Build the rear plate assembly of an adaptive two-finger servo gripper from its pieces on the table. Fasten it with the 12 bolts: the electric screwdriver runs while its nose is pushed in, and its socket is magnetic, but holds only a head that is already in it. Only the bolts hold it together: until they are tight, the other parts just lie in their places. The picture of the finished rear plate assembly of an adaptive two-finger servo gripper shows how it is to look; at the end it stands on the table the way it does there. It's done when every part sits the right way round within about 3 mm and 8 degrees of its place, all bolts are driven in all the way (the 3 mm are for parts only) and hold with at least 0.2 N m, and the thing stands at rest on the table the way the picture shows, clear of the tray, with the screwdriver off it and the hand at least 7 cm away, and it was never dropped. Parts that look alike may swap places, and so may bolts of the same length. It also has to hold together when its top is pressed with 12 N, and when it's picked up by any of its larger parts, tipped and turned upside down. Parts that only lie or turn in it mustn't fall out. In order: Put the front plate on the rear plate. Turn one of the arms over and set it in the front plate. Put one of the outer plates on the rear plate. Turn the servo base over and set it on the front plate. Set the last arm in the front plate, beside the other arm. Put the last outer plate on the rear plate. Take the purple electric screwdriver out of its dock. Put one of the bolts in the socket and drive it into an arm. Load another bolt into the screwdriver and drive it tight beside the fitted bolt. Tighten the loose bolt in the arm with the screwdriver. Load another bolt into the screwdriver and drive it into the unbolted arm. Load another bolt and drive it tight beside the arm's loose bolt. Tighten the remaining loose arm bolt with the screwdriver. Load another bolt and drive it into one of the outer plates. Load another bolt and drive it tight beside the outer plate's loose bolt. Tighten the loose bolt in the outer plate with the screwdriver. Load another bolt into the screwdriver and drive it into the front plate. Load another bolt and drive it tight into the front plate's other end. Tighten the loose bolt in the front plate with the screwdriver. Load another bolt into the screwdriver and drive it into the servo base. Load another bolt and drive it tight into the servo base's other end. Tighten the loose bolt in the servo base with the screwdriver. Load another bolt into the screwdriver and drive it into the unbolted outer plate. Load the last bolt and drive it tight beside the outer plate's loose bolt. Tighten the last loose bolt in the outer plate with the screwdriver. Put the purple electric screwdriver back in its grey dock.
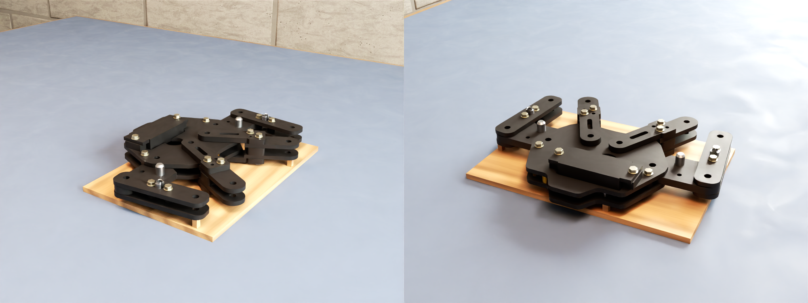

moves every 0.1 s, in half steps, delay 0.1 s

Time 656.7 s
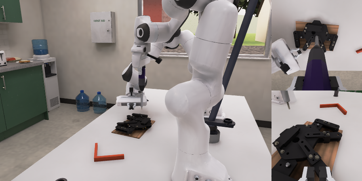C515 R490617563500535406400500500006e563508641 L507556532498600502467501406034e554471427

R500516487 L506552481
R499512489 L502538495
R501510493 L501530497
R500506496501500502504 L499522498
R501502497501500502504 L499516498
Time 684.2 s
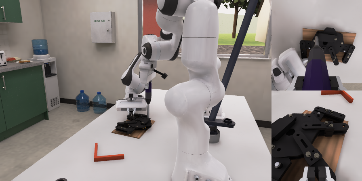C515 R490625560500545411400500499005e557510637 L516577545498600501467500406034e544473442

hold
hold
hold
hold
hold
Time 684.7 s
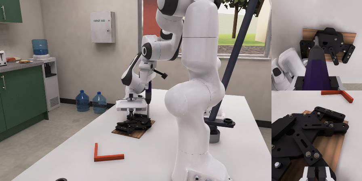C515 R490625560500545411400500499005e557510637 L516577545498600501467500406034e544473442

hold
hold
hold
hold
hold
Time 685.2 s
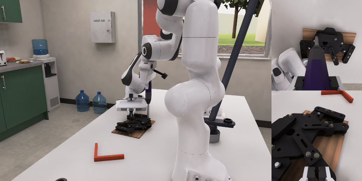C515 R490625560500545411400500499005e557510637 L516577545498600501467500406034e544473442

hold
hold
hold
hold
hold
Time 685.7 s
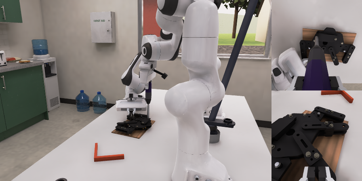C515 R490625560500545411400500499005e557510637 L516577545498600501467500406034e544473442

hold
hold
hold
hold
hold
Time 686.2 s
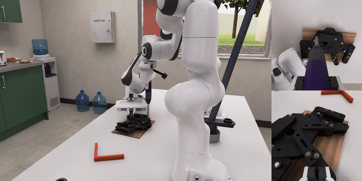C515 R490625560500545411400500499005e557510637 L516577545498600501467500406034e544473442

hold
hold
hold
hold
hold
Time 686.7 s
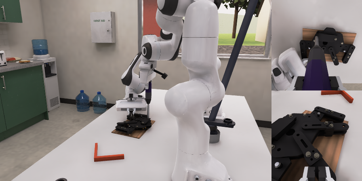C515 R490625560500545411400500499005e557510637 L516577545498600501467500406034e544473442

hold
hold
hold
hold
hold
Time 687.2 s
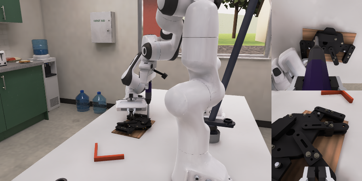C515 R490625560500545411400500499005e557510637 L516577545498600501467500406034e544473442

hold
hold
hold
hold
hold
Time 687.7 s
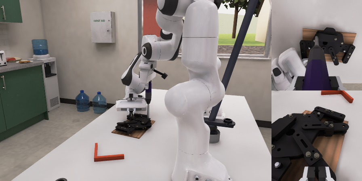C515 R490625560500545411400500499005e557510637 L516577545498600501467500406034e544473442

hold
hold
hold
hold
hold
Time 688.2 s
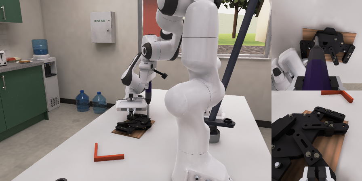C515 R490625560500545411400500499005e557510637 L516577545498600501467500406034e544473442

hold
hold
hold
hold
hold
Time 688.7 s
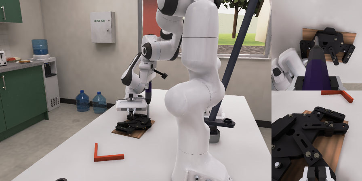C515 R490625560500545411400500499005e557510637 L516577545498600501467500406034e544473442

hold
hold
hold
hold
L502506499
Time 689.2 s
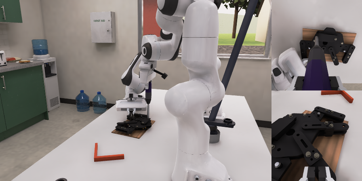C515 R490625560500545411400500499005e557510637 L516577545498600501467500406034e544473442

L502500499
L500494500
L499488498
L499480498
L500466500
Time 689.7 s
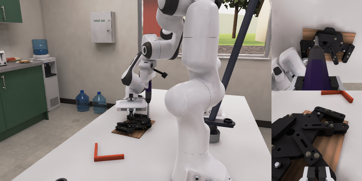C515 R490625560500545411400500499005e557510637 L516576545498600501467501406034e545473441

R501498502 L501458502
R501482506 L500456500
R500462516503500501500 L500454500
R502446533505500502500 L496458502
R506448554511498503500 L494458506
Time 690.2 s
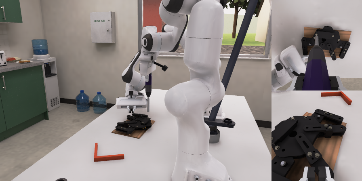C515 R490619563500546411400499500005e559507636 L516565545498600501467500406034e548472437

R512472582521496505500 L493458508
R517492604528494506500 L490460510
R520502614531494506500 L484464513
R521502611532494508500e535466481 L481466515
R521502611531492506500 L480470518
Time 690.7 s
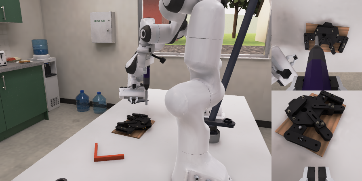C515 R494614587500565424400494495005e570492629 L513555548498600501467500406034e548472437

R520500614531492506503 L476474519
R522500618532492505500 L473480521
R522500618532492505500 L472486524
R520500614531492504500 L469490523
R520502614531492504503 L468492524
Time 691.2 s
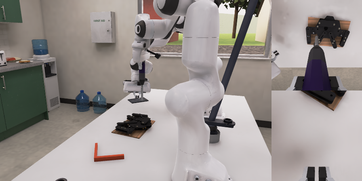C515 R500614618500583445401491486006e578485625 L506550553499600500466500406034e544473441

R522502613532492505500 L468494526
R521502611532492505500 L470498525
R521502611533492503500 L468498526
R521504611532492501500e508502511 L468498526
R519504612532492501500 L470498525
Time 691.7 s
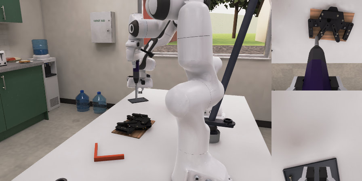C515 R506615648500596471403493477007e581483624 L497549560499600500467500406034e537476447

R518510610530492502505 L470498525
R517518604530490502500 L468498526
R518528588526492502500 L468498526
R512534561519494501500 L471498522
R506536537513498500500 L477500517
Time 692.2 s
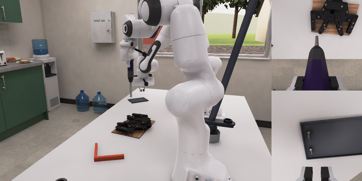C515 R511619675500600495405498468012e580486629 L489549567499600500466500406034e531480454

R500538518 L482500514
R497532506503498501500 L488498511
R497524504503498501503 L491496509
R498516501 L494494506
hold
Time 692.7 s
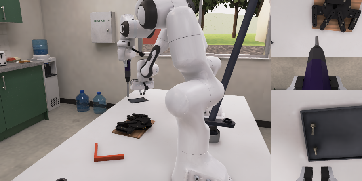C515 R511627679500600500406500467012e576491634 L485549570498600501467500406034e528482458

R500502500500500500495
R500500500
L500498500
hold
hold
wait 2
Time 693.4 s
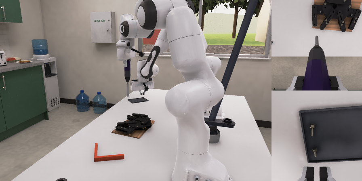C515 R511627679500600500406500467008e576492634 L485549570498600501467500406034e527483458

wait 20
R500500500500500500504
R501502497500498500500
R502508495500492500506
R505512493500490500500
R506514494500490500500
R505514497500492500500
R503516496500492500500
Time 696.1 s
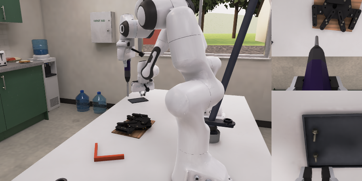C515 R512630677500600500408500461014e575493635 L485549570498600501467500406034e527483458

R501514497
R501512497
R502508499
R502506499
R500504500
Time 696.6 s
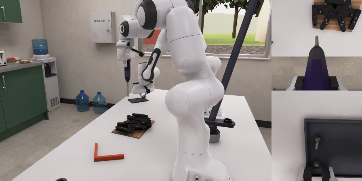C515 R513633677500600500409500458014e574495636 L485549570498600501467500406034e527483458

R499504498
hold
hold
R500500500500498500497
hold
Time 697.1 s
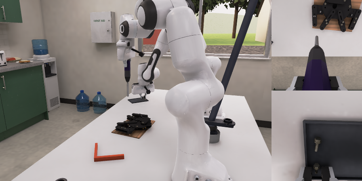C515 R513634677500600500409500458014e574495637 L485549570498600501467500406034e527483458

R500500500500500500497
hold
R500500500500500500497
hold
hold
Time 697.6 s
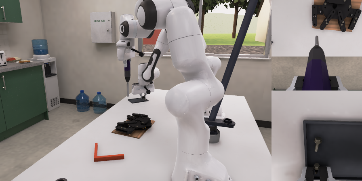C515 R513634677500600500410500457009e574495637 L485549570498600501467500406034e527483458

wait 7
R497500499
R493500499
R492500498
R494500497
R494500497
R494500497500500500505
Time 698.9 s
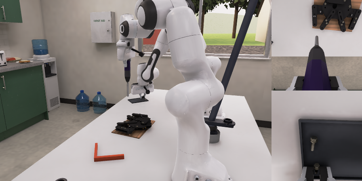C515 R511634676500600500410500457008e573495636 L485549570498600501467500406034e527483458

hold
hold
hold
hold
R499494503
R499486503
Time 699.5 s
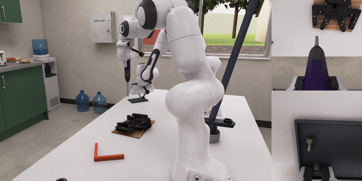C515 R510634676500600500410500457013e573495636 L485549570498600501467500406034e527483458

R497484504
R497486504
R497490506
R497492506
R499496503
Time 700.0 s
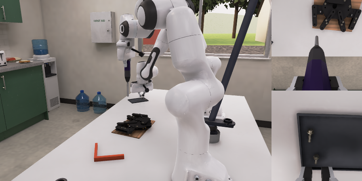C515 R510630677500600500410500457013e574494635 L485549570498600501467500406034e527483458

hold
hold
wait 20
R500502500500502500503
R501504502500506500500
R501508502500508500500
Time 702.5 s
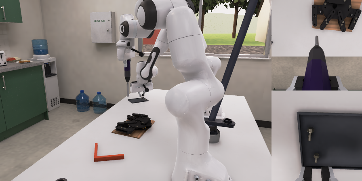C515 R510630677500600500409500458013e574494635 L485549570498600501467500406034e527483458

R501512502500506500496
R500514500500504500500
R500512500
R499510498500500500507
R500508500
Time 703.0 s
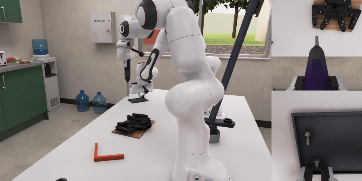C515 R510633678500600500407500462012e572495636 L485549570498600501467500406034e527483458

R500504500
R500504500
hold
R500504500
hold
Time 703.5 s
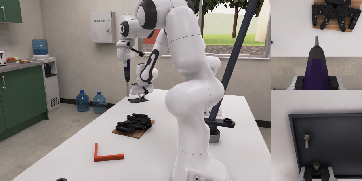C515 R510635677500600500408500462013e572496637 L485549570498600501467500406034e527483458

R500502500500500500496
hold
hold
hold
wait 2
R500500500500500500497
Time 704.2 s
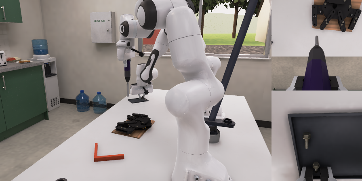C515 R510635678500600500408500462007e572497637 L485549570498600501467500406034e527483458

R500500500500500500497e507500505
hold
hold
R499500498
R500500500500500500497
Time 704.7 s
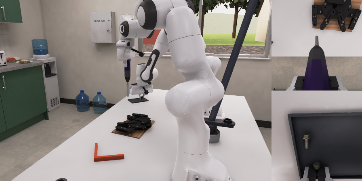C515 R510635678500600500408500462003e572497638 L485549570498600501467500406034e527483458

hold
hold
R500500500500500500504
hold
hold
hold
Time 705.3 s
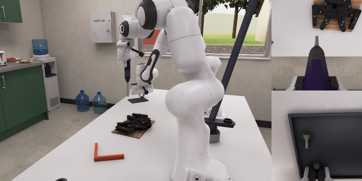C515 R510635678500600500407500462003e572497638 L485549570498600501467500406034e527483458

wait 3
R500498500500500500490
R500488500
R500474500
R500452500
R501434502
R498422488493504504500
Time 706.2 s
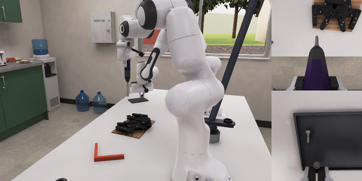C515 R510630677500600500408500462003e575493635 L485549570499600501467500406034e527483458

R493422465484508504500
R490438447476512506500
R488462434470516507500
R489480429465518507500
R487484430465516507500
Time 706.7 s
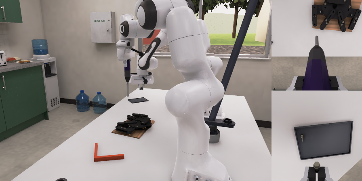C515 R508613667494599485405490471003e583484627 L485549570499600501467500406034e527483458

R488486431465516507500
R487486432464516505500
R487488432463516504500
R488490434463516504500
R488492434463514504500e508504514
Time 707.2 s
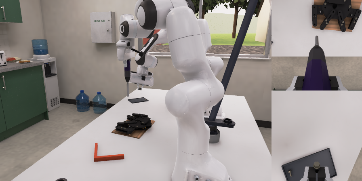C515 R505609649485589457403479491003e586482625 L485549570498600501467500406034e527483458

R486492431462514502500
R487494432462514500500
R488494434463512499500
R488496434463512499500
R485498433463512499500
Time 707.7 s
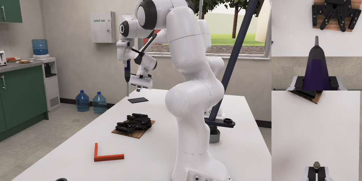C515 R501606631476571433403478511003e586484629 L485549570498600501467500406034e527483458

R485500433462510500500
R487500432461510498500e497528540
R487500432462510497500
R487500432462508497500
R487500430462506497500 L505498513
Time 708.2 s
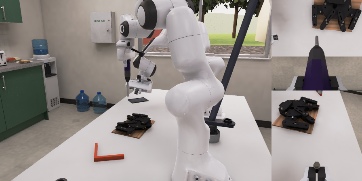C515 R497606613470545416405486527003e585489637 L485549570498600501467500406034e527483458

R486498428464506496500 L512498530
R485498429469504496500 L517498541
R486498435476502497500e484532525 L517498545
R487498446486502499500 L515498542
R488498461493502499500 L512498535
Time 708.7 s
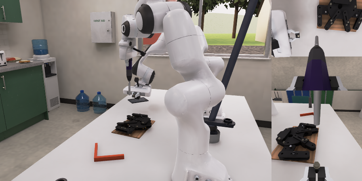C515 R493605594467520408406499533003e580499645 L488549578499600500467500406034e526487464

R489498472 L509496525
R491498480 L508498519
R494498485 L505496513
R497498490 L503498510
L501498506
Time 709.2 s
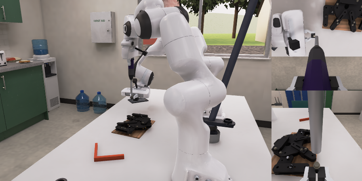C515 R491605586466517407406500534003e578500645 L490549584499600501467500406034e524491469

R499500498
L500498500
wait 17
L500500500
L501508502
L501512502
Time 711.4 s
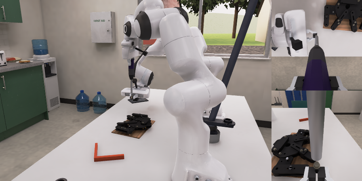C515 R491605586466517407406500534003e577500645 L490549585498600501467500406034e524491470

R500498500 L500512500
L498506501
L500504500
L500504500
L500504500
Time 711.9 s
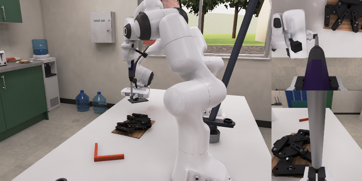C515 R491605586466517407406500534003e578500645 L491553586498600501467500406034e524492470

L500504500
L500504500
L500506500
L500508500
L502508499
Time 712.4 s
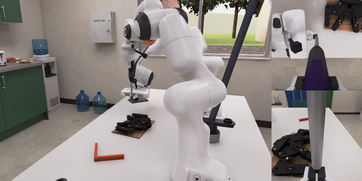C515 R491605586466517407406500534003e577500645 L490553586499600501467500406034e524492470

hold
L500506500
hold
hold
hold
